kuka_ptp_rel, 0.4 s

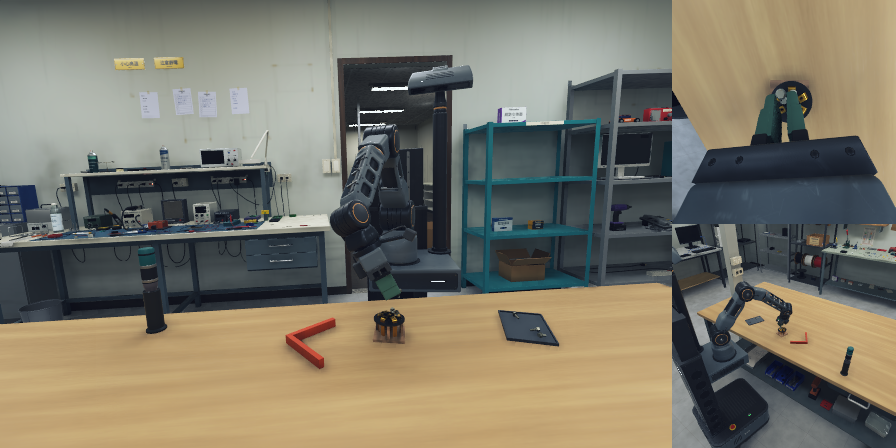R joints 15 32 98 32 58 48, 531 -41 101, 6 46 -89, 99 9 12, 11. Torso joints 405. Base. Camera 1251 -54 369, -98 -14 -15, -14 99 -4

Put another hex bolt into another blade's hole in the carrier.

PTP_REL {A1 6.76, A2 7.67, A3 -8.59, A4 2.87, A5 8.36, A6 2.76}
GRIP(8.2)
